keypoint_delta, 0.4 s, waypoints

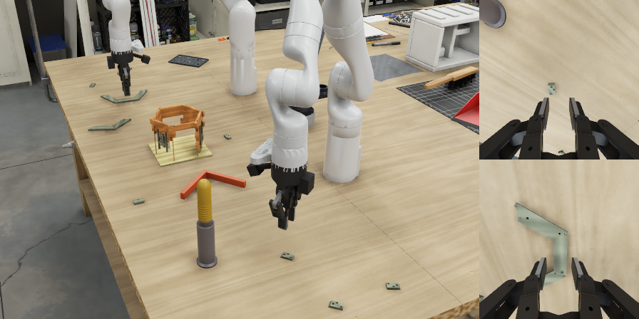R -413 773 1809, 0 100 0, 31 0 -95, 37. L 105 722 967, 1 100 1, 50 -1 86, 30. Camera 827, 0 51 86, 100 0 0

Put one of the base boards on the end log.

R500500500501499496498499504 L508551483493501500502500496
